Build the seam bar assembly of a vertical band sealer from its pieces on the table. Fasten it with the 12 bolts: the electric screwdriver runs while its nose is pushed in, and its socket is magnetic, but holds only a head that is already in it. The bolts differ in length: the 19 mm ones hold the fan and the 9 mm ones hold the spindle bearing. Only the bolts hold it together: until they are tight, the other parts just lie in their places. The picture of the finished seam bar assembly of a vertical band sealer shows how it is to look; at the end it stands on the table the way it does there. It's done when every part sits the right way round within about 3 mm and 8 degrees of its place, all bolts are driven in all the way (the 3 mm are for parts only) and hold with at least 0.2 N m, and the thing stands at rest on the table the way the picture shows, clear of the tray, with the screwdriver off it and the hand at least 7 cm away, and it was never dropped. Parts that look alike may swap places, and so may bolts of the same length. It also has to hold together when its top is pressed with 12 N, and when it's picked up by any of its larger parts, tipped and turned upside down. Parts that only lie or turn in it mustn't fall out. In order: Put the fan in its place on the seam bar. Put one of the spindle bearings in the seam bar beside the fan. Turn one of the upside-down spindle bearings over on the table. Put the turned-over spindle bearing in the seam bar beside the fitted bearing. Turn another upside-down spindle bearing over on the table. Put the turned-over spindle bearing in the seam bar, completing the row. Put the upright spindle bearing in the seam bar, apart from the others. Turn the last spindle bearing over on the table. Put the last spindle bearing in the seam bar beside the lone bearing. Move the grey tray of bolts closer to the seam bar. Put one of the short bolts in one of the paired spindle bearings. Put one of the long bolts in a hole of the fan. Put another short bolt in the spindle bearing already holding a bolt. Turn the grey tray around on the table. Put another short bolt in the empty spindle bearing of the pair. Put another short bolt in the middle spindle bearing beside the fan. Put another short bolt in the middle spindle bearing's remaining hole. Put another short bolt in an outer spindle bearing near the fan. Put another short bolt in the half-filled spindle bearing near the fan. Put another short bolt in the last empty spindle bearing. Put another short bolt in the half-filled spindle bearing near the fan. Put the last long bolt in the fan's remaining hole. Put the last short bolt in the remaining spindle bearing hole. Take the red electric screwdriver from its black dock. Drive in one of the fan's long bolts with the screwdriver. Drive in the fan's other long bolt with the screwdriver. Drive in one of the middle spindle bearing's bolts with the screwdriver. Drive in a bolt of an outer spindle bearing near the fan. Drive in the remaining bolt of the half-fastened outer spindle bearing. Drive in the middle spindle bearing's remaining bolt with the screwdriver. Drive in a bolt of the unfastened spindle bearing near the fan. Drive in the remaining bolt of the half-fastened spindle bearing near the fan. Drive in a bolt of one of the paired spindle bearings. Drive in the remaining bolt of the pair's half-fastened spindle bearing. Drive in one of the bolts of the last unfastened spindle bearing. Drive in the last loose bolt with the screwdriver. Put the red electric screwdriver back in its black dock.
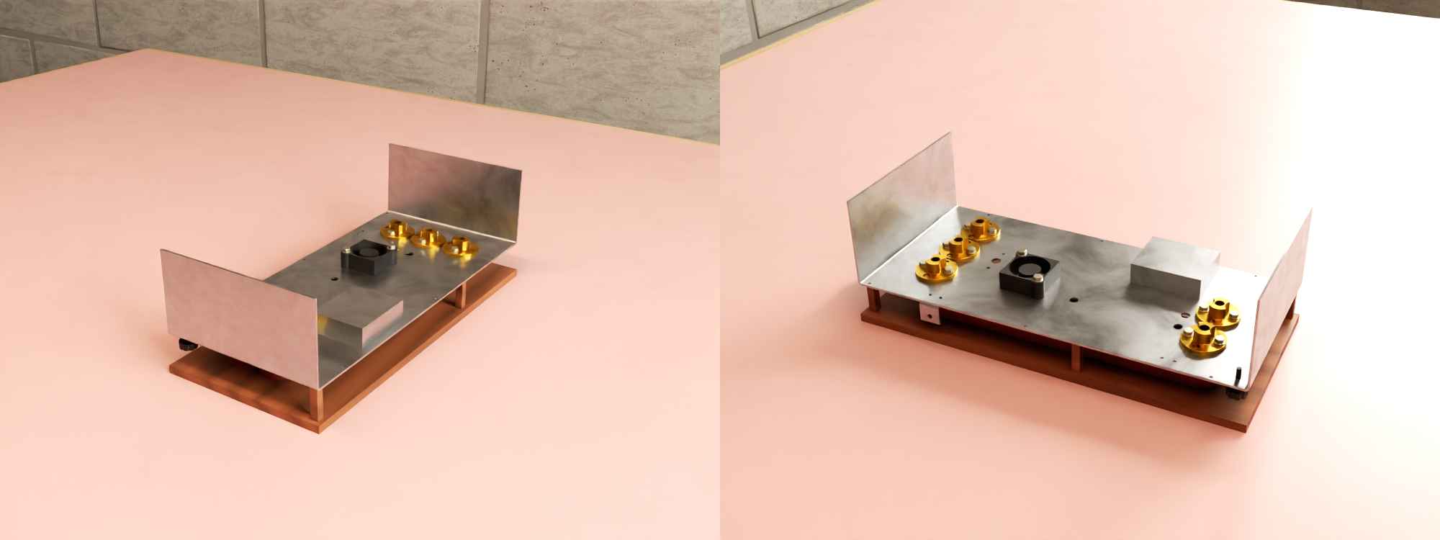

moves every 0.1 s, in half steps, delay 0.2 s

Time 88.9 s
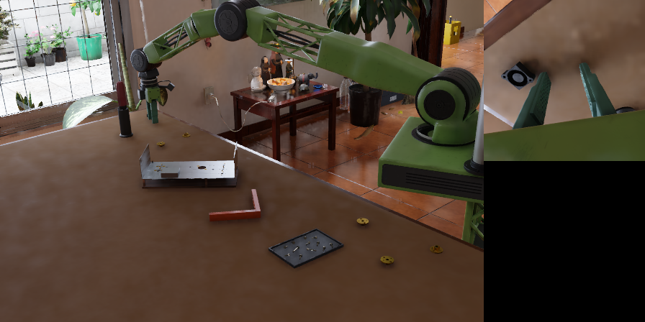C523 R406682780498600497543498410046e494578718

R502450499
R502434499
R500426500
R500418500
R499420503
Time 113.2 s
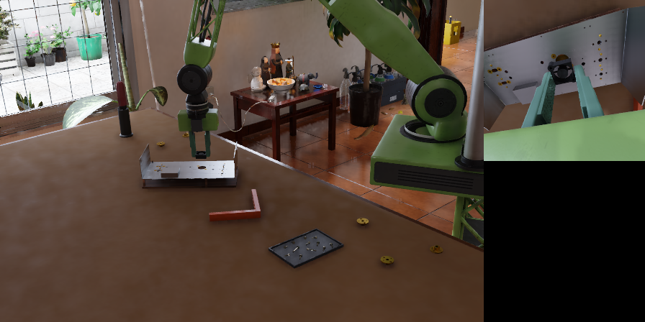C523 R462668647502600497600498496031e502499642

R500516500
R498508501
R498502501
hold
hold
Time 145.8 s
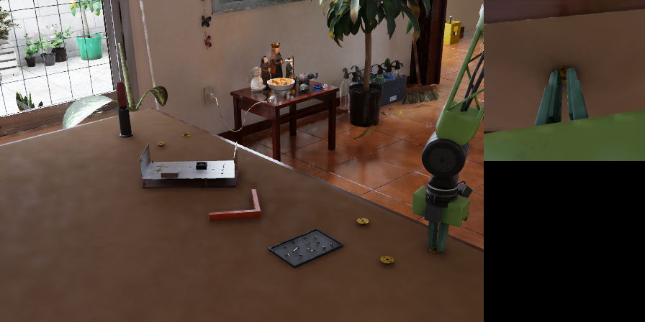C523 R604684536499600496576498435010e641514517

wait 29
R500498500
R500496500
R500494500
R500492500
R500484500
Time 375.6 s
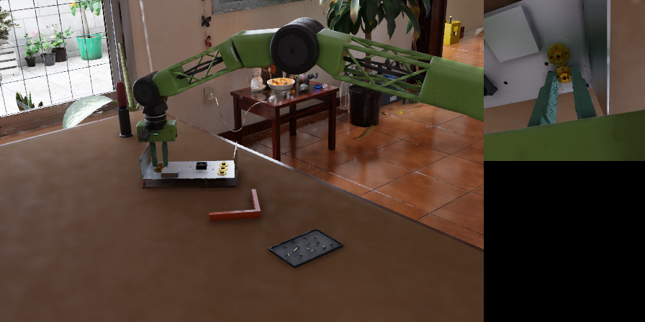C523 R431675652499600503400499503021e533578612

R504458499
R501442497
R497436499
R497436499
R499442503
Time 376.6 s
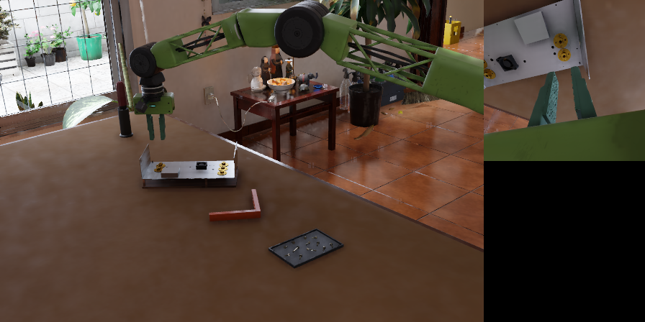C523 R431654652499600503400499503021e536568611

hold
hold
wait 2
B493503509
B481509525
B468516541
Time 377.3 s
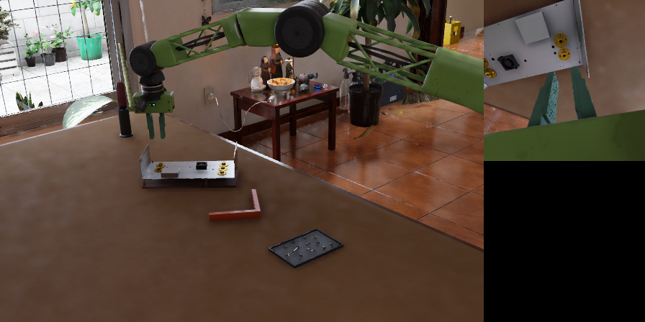C523 R431654652499600503400499503021e536568609

B463520548
B467518543
B480512527
hold
hold
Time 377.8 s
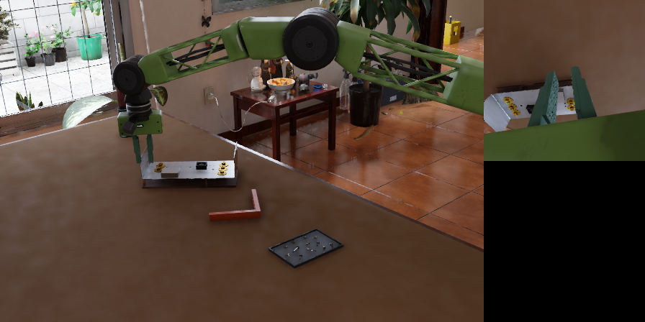C523 R430653598498600503401499489021e539568571

hold
hold
hold
hold
hold
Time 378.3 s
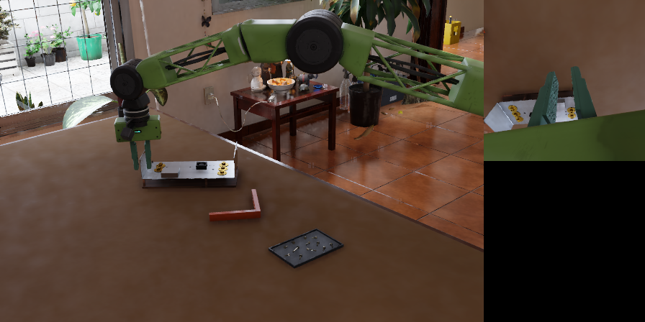C523 R429654597498600503401499488021e539568571

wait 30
R500500500500500500540
R500498500500500500540
R500494500500500500540
R502492499500500500540
R505490496500502500540
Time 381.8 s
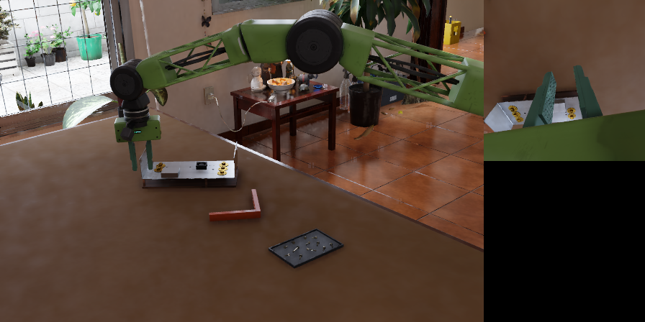C523 R429653596498600502401499488036e539568571

R516486490500504500539
R531486485500508500500
R547488478500514500500
R559492469500518500500
R575494460500522500500
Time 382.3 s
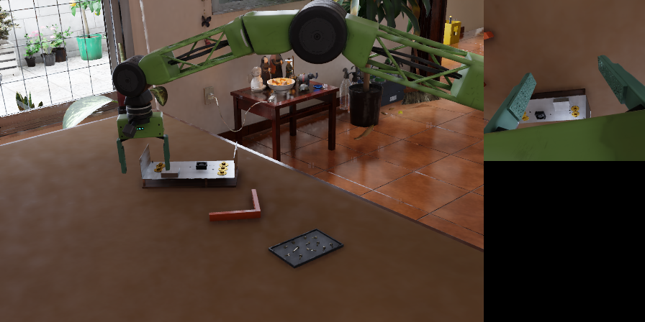C523 R434650594498600503400498493104e543556569

R584496456500524500500
R589500453499526498500
R589504451499526498500
R589508451499526498500
R589510451499526498500
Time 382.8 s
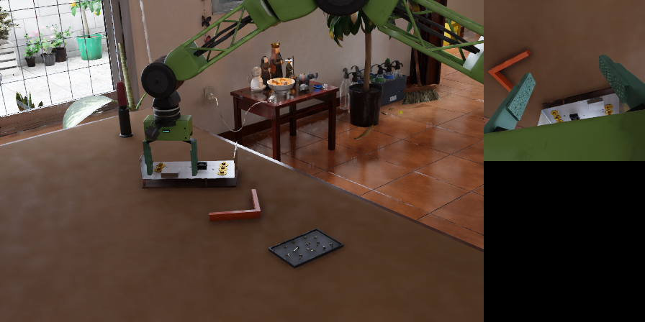C523 R455650583499600503401498515104e555530562

R589512451500528500500
R589514451500528500500
R591514450499526498500
R588518449499526498500
R589516451499526498500
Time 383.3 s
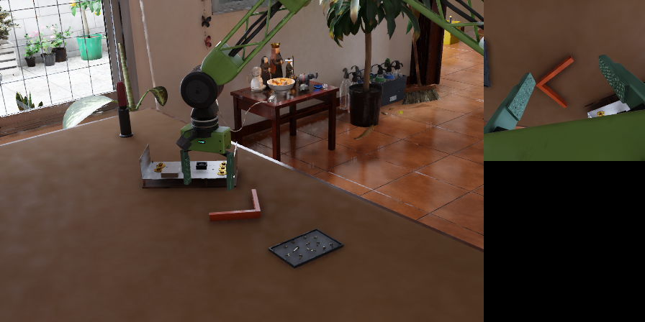C523 R478653569499600503408498539104e565514555

R590516454499526498500
R590520454499526498500
R589526453499526498500
R589526451500528500500
R589528451500528500500
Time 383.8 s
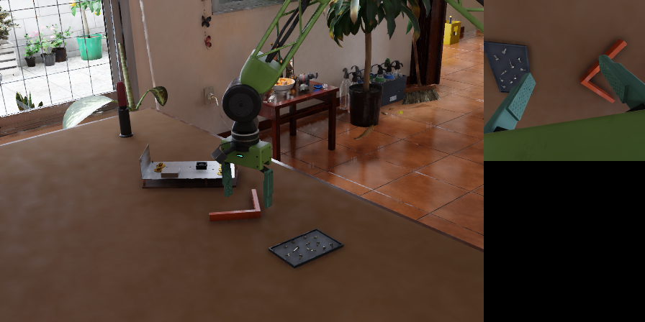C523 R500658558500600503419498558104e571506549

R586530454499526498500
R579532458499524498500
R566530465499520498500
R552528474499514498500
R533526485499510498500
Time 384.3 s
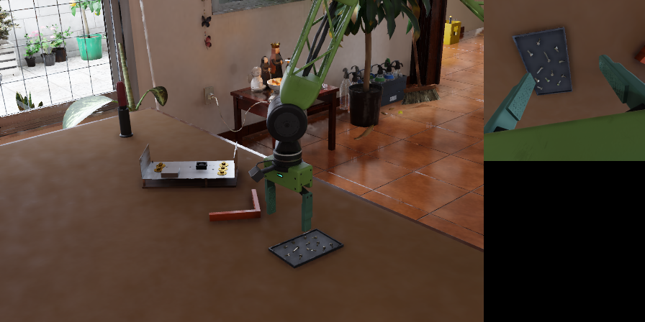C523 R524666544501600503437498577104e574501541

R520522489500506500500
R507514496
R502508499
R501504502
hold
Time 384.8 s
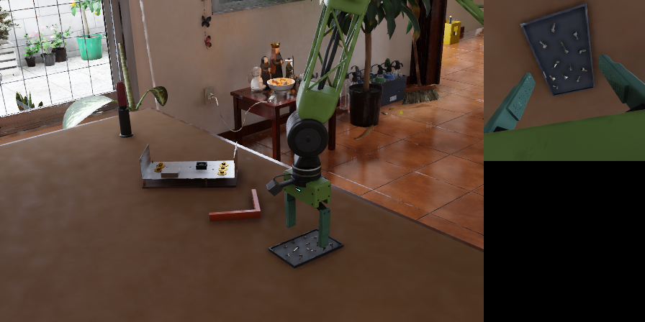C523 R530672541502600503442498581104e572503539

hold
hold
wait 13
R500504500
R498508501
R497514499
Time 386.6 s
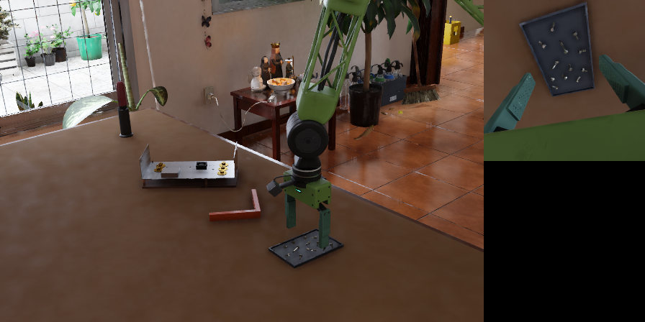C523 R530672541502600503442499581104e572503540

R499522498
R499524498
R500522500
R500516500
R500516500
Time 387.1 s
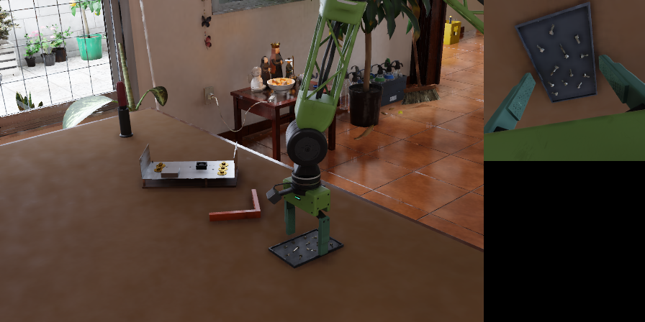C523 R530677541502600503442499581104e568507539

R498514501
hold
R500504500
R502502499500500500460
R500502500500500500460
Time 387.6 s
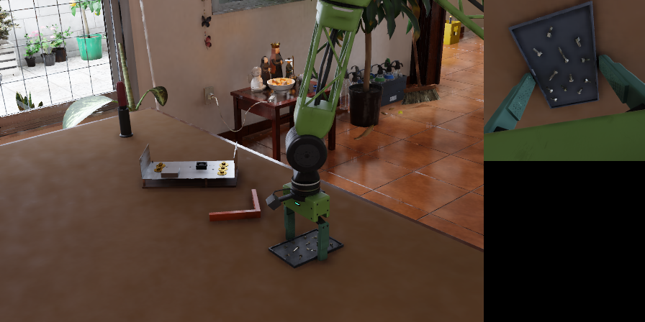C523 R530680541502600503442499581104e567509540

R500500500500500500460
R500500500
hold
hold
R500500500500502500460
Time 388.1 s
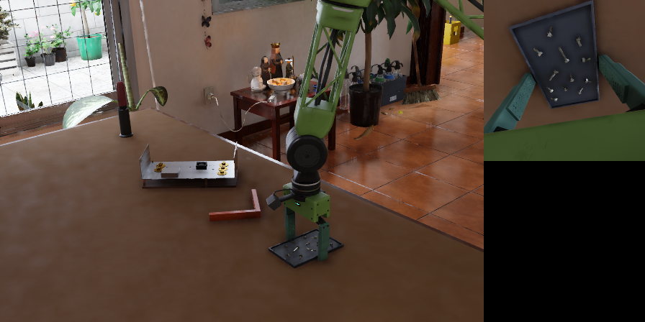C523 R530680541502600503442499581096e567509540

R500502500500500500490
R500502500500500500490
R500502500500500500490
hold
hold
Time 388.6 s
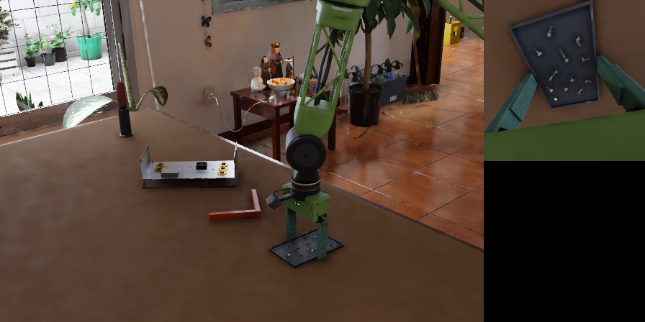C523 R530680541502600503442499581096e567509540

hold
hold
hold
hold
hold
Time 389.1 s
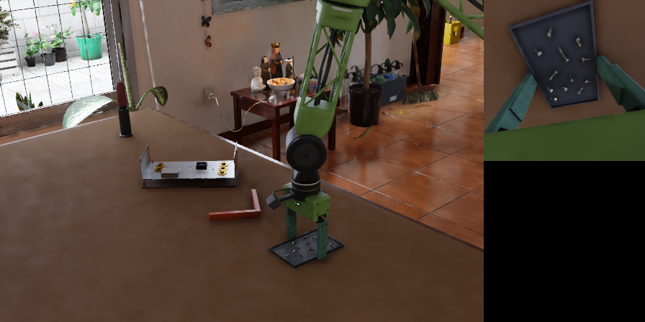C523 R530680541502600502442499582096e567509540

hold
hold
hold
R498500501
hold
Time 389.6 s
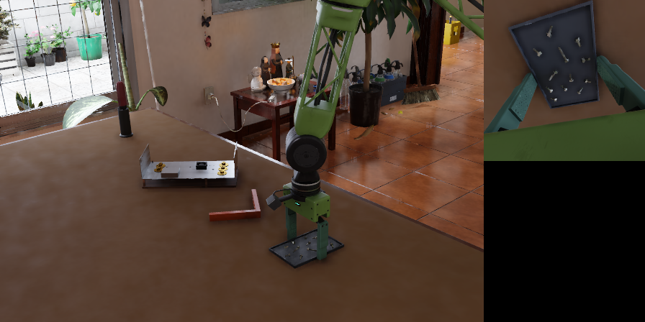C523 R530680541502600503442499581096e567510540

hold
hold
R500500500501500502500
hold
hold
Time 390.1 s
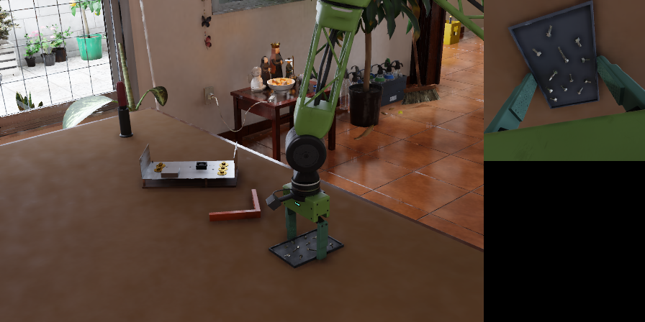C523 R530681541502600503442499581096e566510540

hold
hold
hold
hold
hold
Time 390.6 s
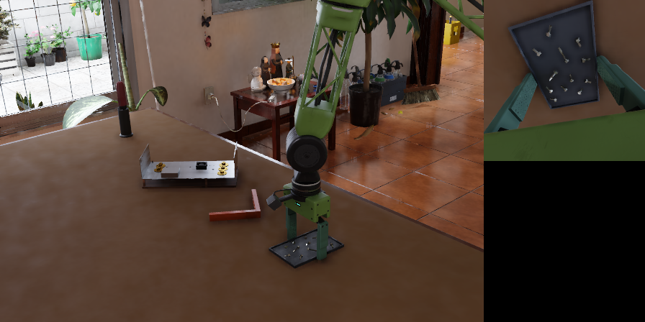C523 R530681541502600503442499581096e566510540

hold
hold
hold
hold
hold
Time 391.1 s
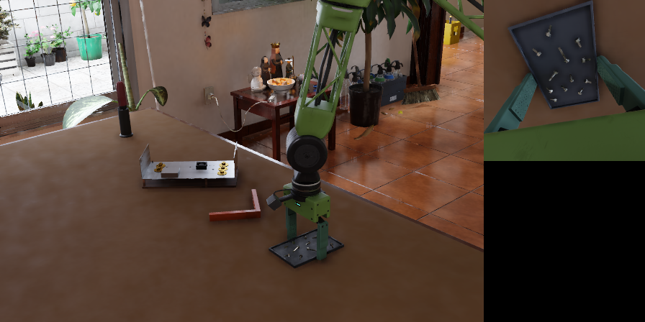C523 R530681541502600503442499581096e566510540

hold
hold
hold
hold
R498498501
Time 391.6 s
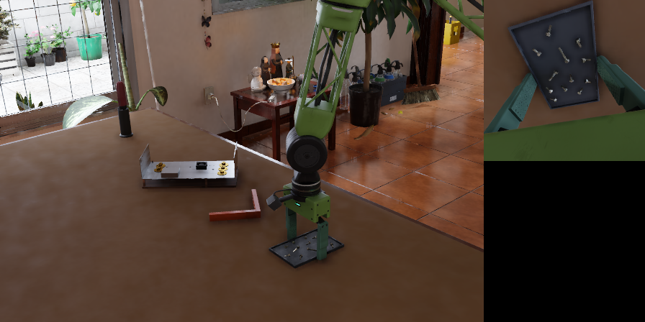C523 R530681541502600503442499581096e566510540

R498494501
R498492501
R500488500
R502482499
R499478503
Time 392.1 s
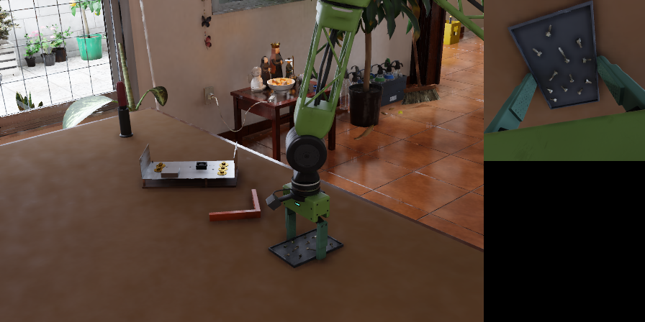C523 R530680541502600503442499582096e567509540

R493468504500498500500
R484464510500496500500
R477462514500494500500
R465466520500492500500
R458466527500490500500
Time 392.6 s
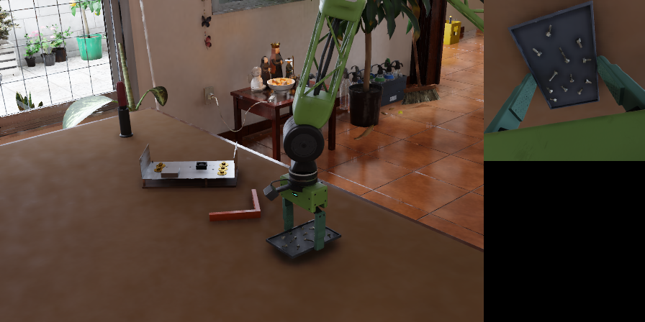C523 R527673543502600503440499580096e570505541

R450464532500488500500
R444466534500486500500
R436468535501486502500
R433474538501484502500
R429478541500484500500
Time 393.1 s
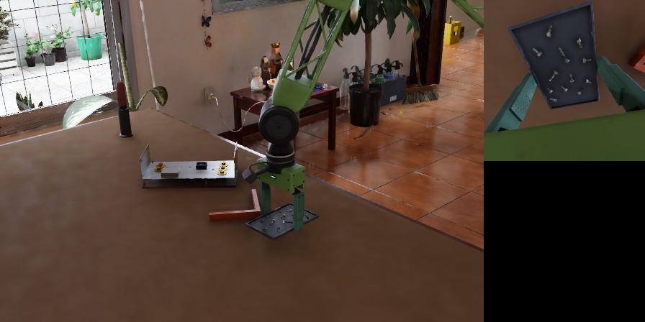C523 R513666551502600503431499572096e571504546

R428484544500484500500
R428484542501484502500
R431486540501484502500
R431490540500486500500
R429492541500486500500
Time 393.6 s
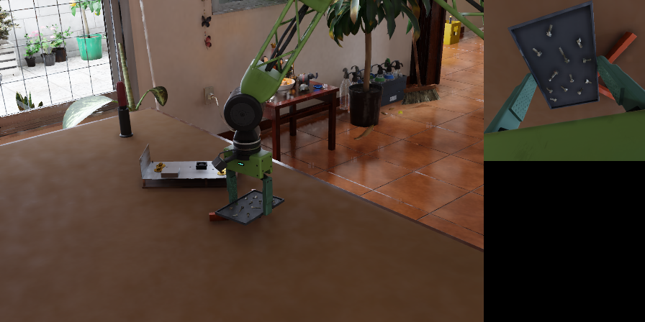C523 R495662562501600503421499561096e566511552

R430496543501484502500
R431496547501484502500
R431498547501484502500
R430500543500484500500
R430504543500484500500
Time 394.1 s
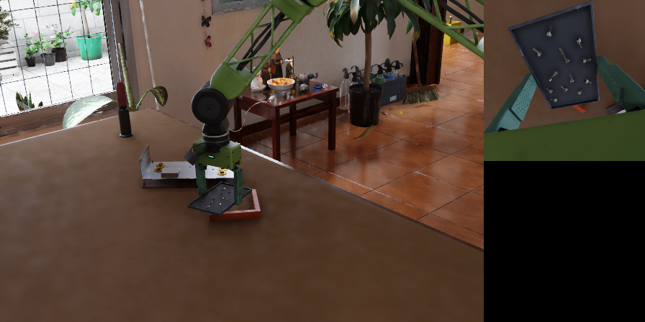C523 R478662573501600503413499550096e561520558

R429510545501484502500
R431512545499486503500
R432514542500486500500
R431516540500484500500
R434520537501484502500
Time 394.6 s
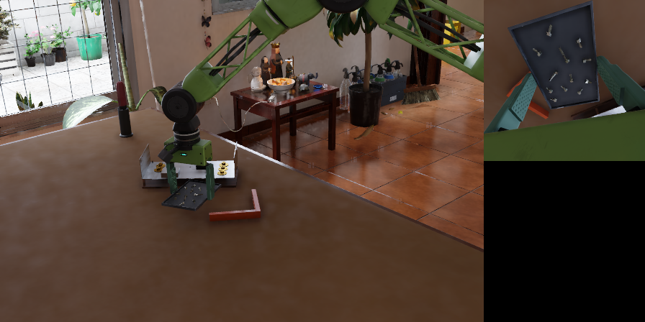C523 R458666586501600503407500536096e550539566

R438522536501486502500
R443524532501488502500
R453526529501488502500
R465522522501490502500
R474518515500492500500
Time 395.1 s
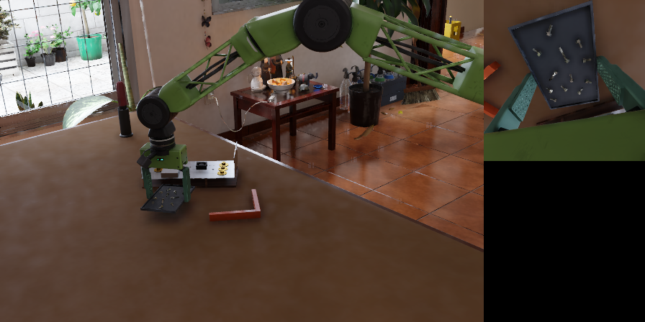C523 R442673595500600503403499523096e542559571

R480514509
R489512506500498500500
R497508503
R500506500
R500504500
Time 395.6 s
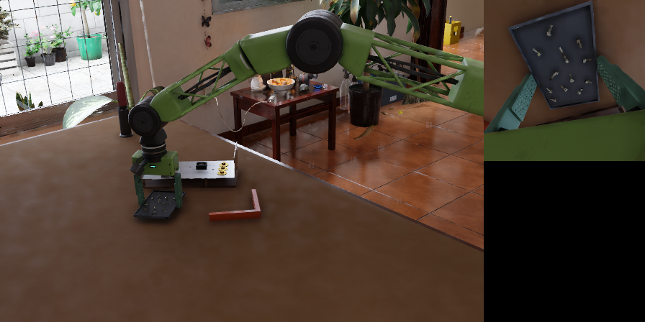C523 R438679598500600503402499519096e539569573

R500502500
R500500500
hold
R500496500
hold
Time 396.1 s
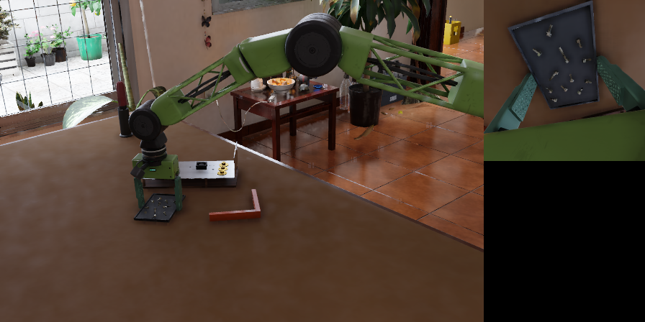C523 R438681598500600503402499519096e539570573

hold
hold
hold
hold
hold
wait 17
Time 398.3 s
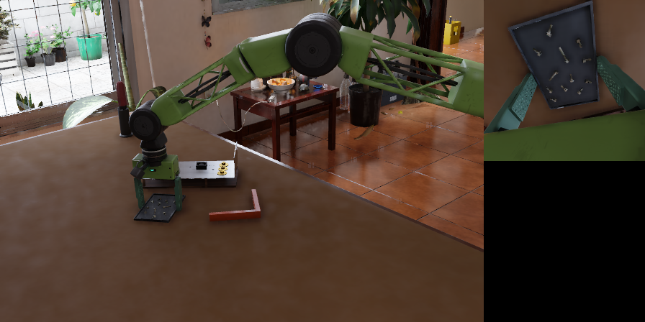C523 R438681598500600503402499519096e539570573

hold
hold
hold
hold
hold
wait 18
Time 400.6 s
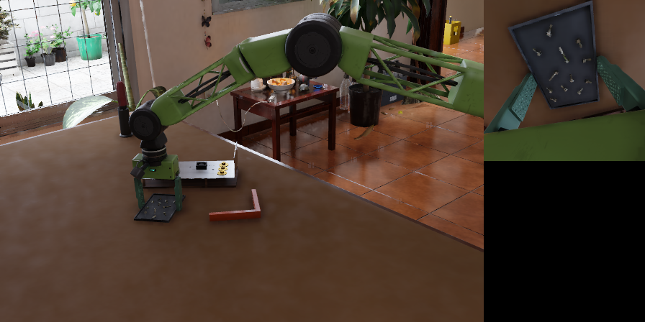C523 R438681598500600503402499519096e539570573

hold
hold
hold
hold
hold
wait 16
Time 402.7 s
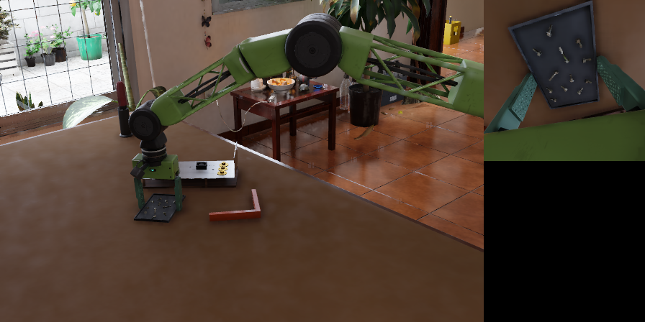C523 R438681598500600503402499519096e539570573

hold
hold
hold
hold
hold
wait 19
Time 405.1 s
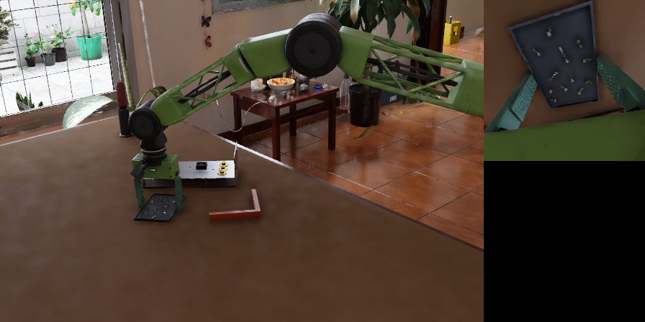C523 R438681598500600503402499519096e539570573

hold
hold
hold
hold
hold
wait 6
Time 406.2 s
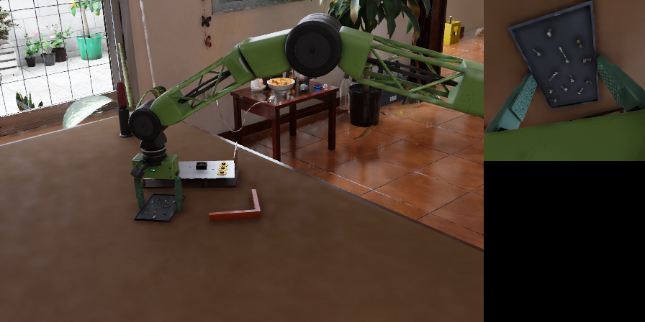C523 R438681598500600503402499519096e539570573

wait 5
R500500500500500500514
hold
hold
hold
hold
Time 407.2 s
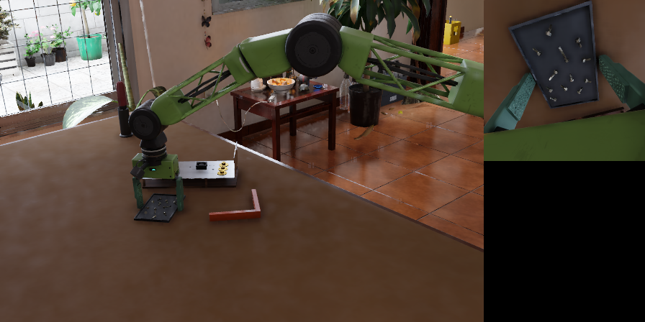C523 R438680598500600503402499519104e539570573

hold
R500498500
R502494499
R502488499
R499480498
R497472499
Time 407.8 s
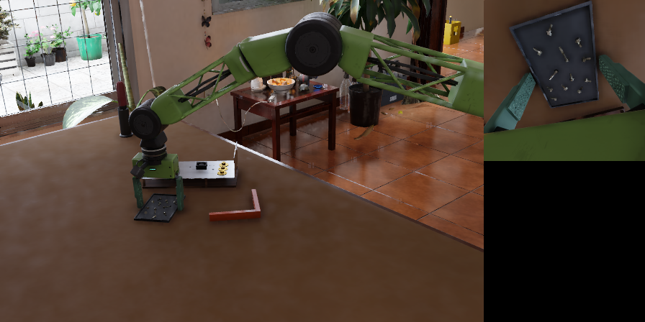C523 R438680598500600503402499519104e539570573

R499466498
R500464500
R500470500
R500478500
R502488499
